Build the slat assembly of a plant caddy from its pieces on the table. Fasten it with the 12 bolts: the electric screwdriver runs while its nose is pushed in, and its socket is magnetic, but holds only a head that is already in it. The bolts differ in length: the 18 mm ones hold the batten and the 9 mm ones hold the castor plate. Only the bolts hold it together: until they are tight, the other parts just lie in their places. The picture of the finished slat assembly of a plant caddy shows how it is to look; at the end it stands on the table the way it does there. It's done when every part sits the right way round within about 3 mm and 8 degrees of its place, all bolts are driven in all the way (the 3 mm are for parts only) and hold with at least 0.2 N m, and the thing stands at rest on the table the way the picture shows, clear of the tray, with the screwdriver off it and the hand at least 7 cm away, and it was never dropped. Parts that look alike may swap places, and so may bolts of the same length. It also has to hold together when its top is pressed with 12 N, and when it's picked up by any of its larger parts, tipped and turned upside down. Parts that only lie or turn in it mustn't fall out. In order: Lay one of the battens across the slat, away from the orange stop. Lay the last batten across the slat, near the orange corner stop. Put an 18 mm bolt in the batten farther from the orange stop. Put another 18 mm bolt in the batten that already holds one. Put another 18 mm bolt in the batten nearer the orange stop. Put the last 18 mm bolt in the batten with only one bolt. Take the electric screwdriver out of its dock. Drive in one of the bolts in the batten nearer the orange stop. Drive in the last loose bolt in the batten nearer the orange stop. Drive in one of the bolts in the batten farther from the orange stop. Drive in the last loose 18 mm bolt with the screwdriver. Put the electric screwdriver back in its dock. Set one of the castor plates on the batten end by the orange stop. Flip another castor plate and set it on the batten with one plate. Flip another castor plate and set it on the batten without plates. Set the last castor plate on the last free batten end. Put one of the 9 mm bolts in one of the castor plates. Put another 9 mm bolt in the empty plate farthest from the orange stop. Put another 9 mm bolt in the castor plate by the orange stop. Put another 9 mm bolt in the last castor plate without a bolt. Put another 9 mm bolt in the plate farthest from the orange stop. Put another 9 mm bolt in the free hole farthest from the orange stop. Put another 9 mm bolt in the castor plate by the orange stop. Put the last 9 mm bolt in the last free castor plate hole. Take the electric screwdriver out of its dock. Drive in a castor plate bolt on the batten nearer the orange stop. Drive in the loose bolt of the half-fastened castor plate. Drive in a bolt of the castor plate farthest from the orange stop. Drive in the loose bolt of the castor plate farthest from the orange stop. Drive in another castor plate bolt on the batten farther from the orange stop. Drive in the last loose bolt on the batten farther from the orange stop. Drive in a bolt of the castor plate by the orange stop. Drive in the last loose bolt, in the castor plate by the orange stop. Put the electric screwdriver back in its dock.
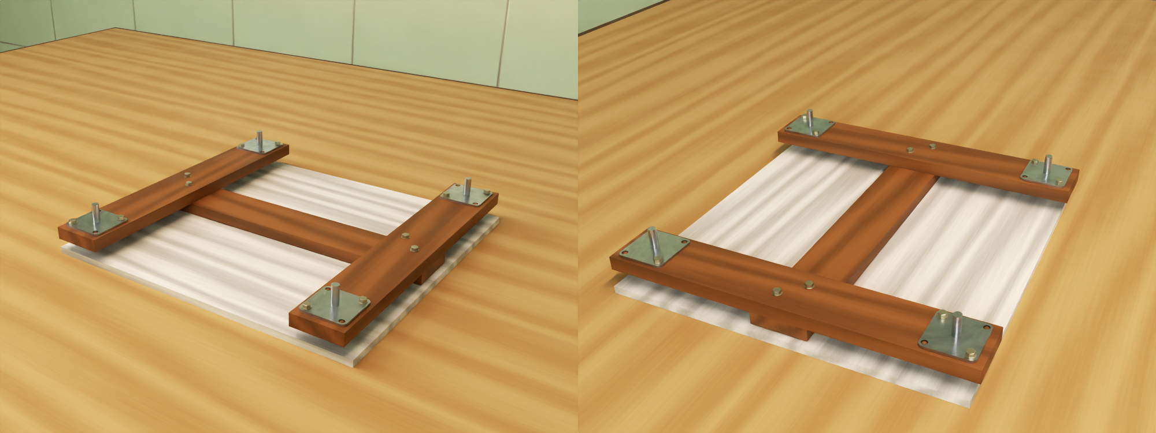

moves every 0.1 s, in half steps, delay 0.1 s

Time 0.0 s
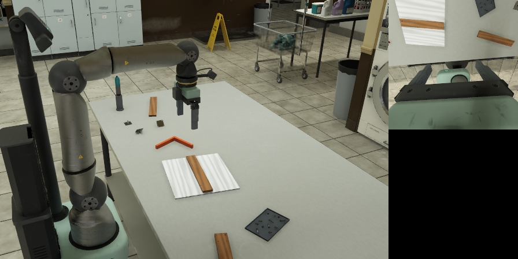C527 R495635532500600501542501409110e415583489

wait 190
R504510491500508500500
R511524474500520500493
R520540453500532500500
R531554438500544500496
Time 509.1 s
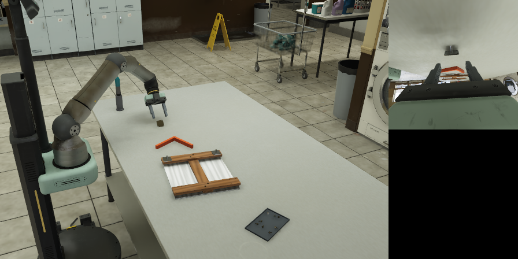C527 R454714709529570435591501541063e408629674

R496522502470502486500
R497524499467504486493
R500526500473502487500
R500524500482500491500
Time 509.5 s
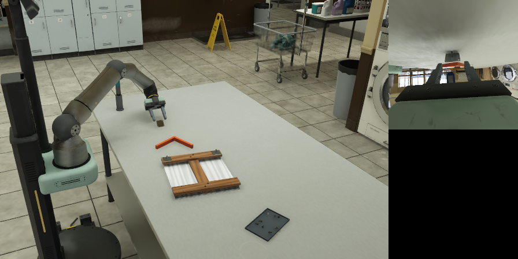C527 R453720709533550420592500539054e405645684

R499520498490500494500
R499516498
R500510500
R500504500500500500460
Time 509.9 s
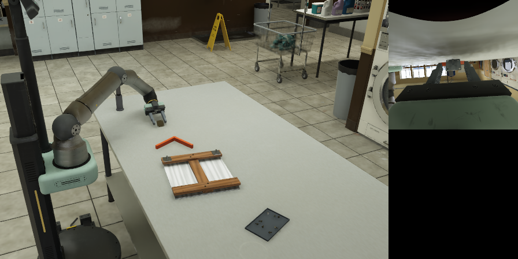C527 R453723709535544417592499539054e404649686

R500500500500500500460
R500498500500500500460
R500500500500500500490
R500500500501500502490
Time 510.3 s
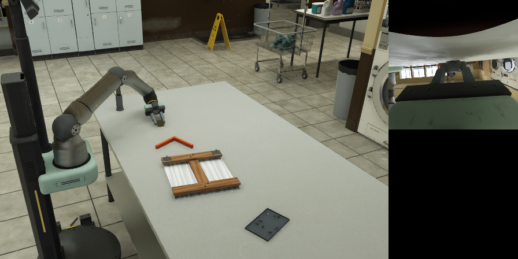C527 R453724709535543417592499539037e404649686

R500500500501500502490
R500500500500500500500
hold
hold
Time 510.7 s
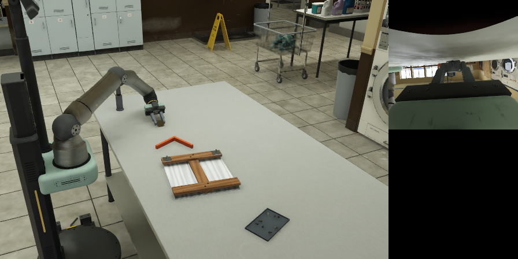C527 R453724709535544417592500539037e404649686

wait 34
R500494500504500503500
R503476501518500509500
R505460502534500514500
R514452504547500520500
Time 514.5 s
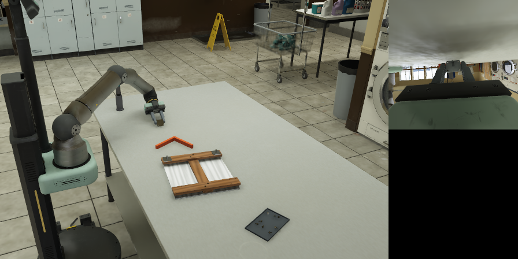C527 R453722709533550420592500539037e405645684

R519456510554500526500
R524466512559502525500
R525480514559502525500
R527492513559500525500
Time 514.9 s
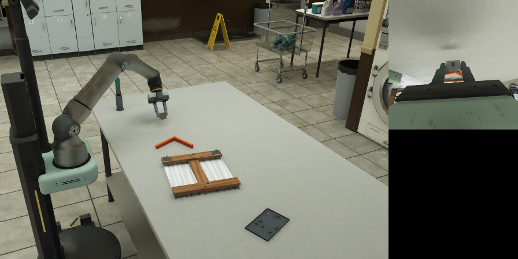C527 R457712711522582447592500538037e411624668

R526500511559500525500
R526502511559500525500
R529502512559500525500
R526502511559500525500
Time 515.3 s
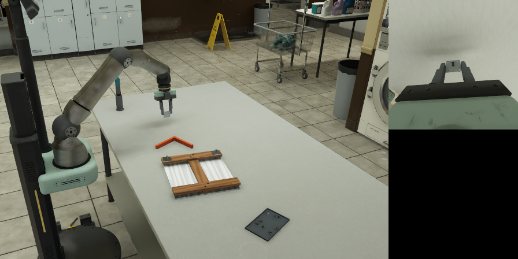C527 R463711714504599488592501539037e419615649

R524502512559500525500
R526502511560500527500e574532400
R525510509559500525500
R524526510556500525500
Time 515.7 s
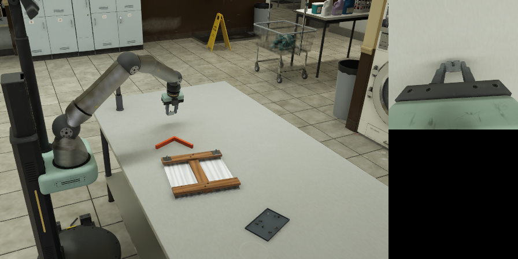C527 R470712716483591537592501539037e437620624

R517538511551500523500
R514544506539500518500
R508540502526500511500
R504532503514500506500
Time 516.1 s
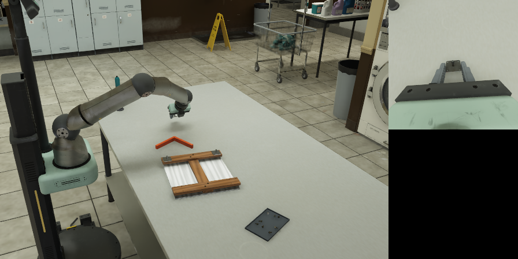C527 R473718718472573563592501539037e448635611

R503522501506500503500
R500518500
R500516500
hold
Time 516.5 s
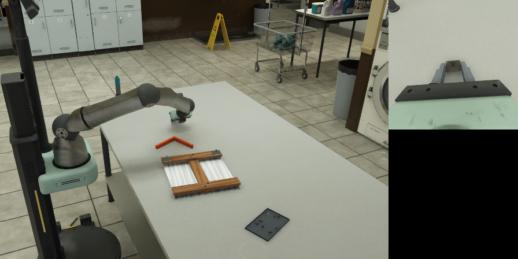C527 R474724718470567568592501540037e452643608

R500502500
hold
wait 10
R500502500500500500519
hold
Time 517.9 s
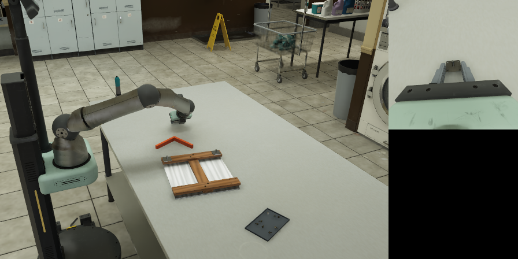C527 R474725718470567568592501539038e452643608

R500500500
hold
R500494500496500497500
R500478500483500493500
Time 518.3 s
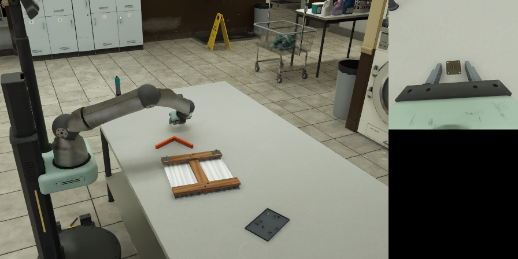C527 R474725718470568567592501539056e452643608

R498464501467500486500
R498466501450498479504
R498474501442500476503
R499478503441500475500
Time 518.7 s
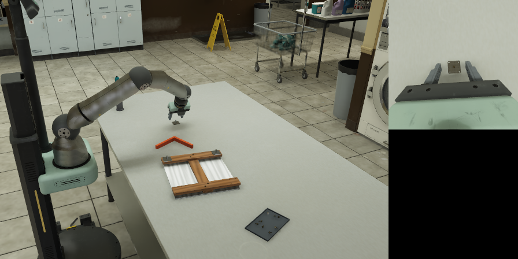C527 R473718718481590540592502539059e439625627

R503478501444500475500
R503484501453500480500
R501488497464500483500
R501492497476500488500
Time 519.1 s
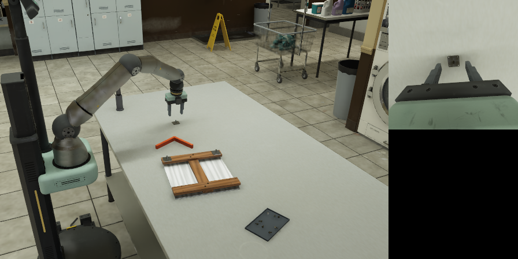C527 R474714718496600506592501539059e428621645

R500496500485500492500
R500500500
hold
hold
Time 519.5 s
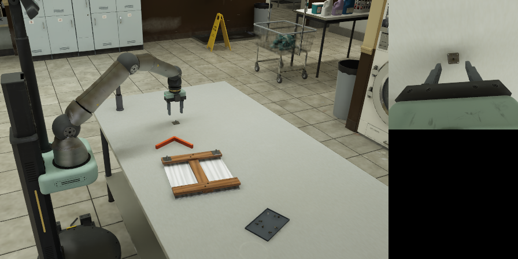C527 R474713718500600500592500539059e426621649

hold
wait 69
R499508498500500500479
R501522497
R503534496498502501472
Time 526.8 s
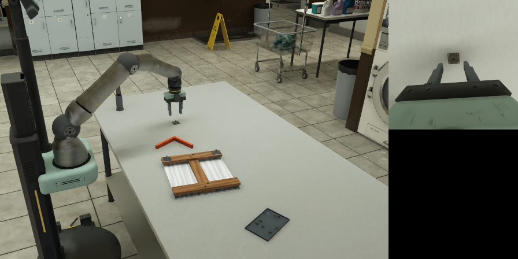C527 R474714718500600500592501539039e426621649

R503536496
R502532499
R500530500
R500526500
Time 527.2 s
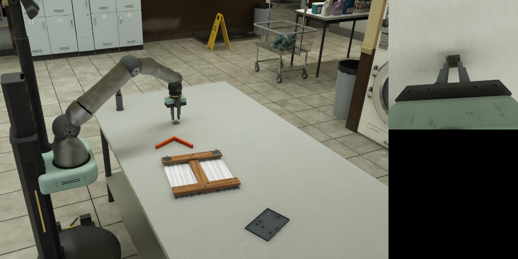C527 R474722718499600499592501538023e428625650

R501518497
R502512499
hold
R500500500
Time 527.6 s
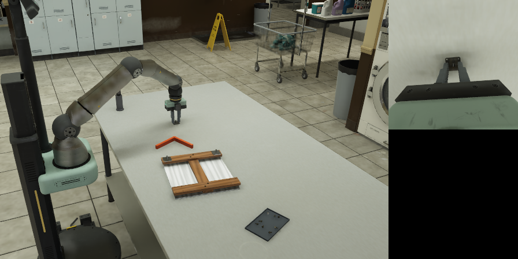C527 R474726718499600499592501538023e429626651

R500498500500500500478
R500500500
hold
hold
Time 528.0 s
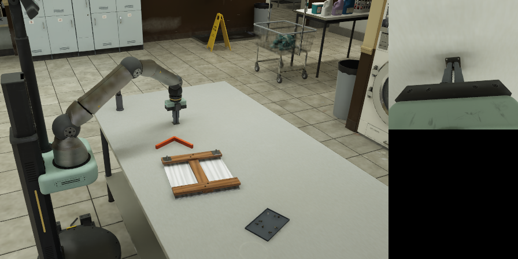C527 R474726718499600499592501538005e429626651

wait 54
R500494500500502500500
R500472496500508500500
R505444488502514499500
R513422473500524500500
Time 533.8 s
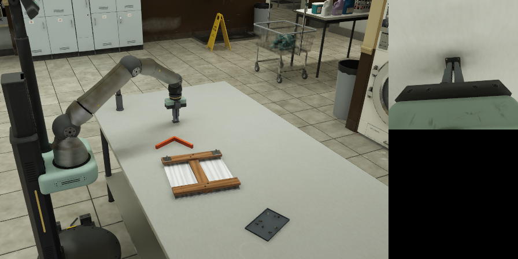C527 R474721717499600499594501534005e428625650

R520420453500532500500
R532444433500532500500
R542470417500532500500
R545490406499532503500
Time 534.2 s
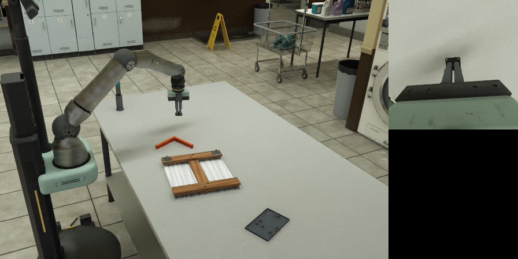C527 R481707702500600500600500508005e425614640

R543498402498530501500
R546502403500530500500
R544502404500530500500
R545502401500530500500
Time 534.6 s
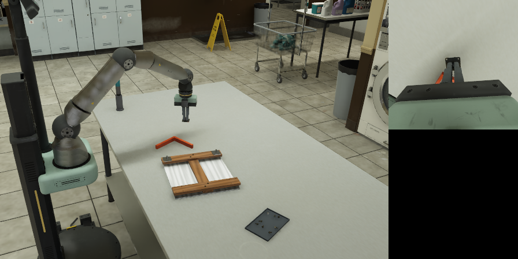C527 R491707680499600500599501485005e426611630

R546500403500530500500
R549500400500530500500
R549500400500530500500
R545498401500530500500
